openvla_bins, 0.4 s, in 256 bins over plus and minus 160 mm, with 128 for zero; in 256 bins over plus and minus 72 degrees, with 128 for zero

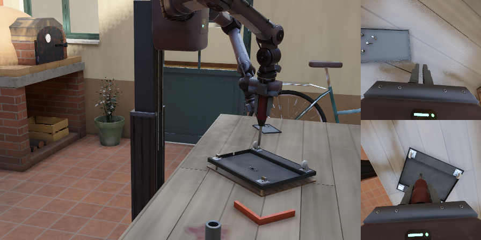R 303 -33 1571, -3 92 39, 85 23 -47, 35. L 394 19 2064, 34 94 7, 9 5 -100, 9. Base. Camera 1367, 1 -97 -26

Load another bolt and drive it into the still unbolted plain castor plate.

113 164 92 116 151 134 1 155 117 189 129 75 141 22 128 128 128
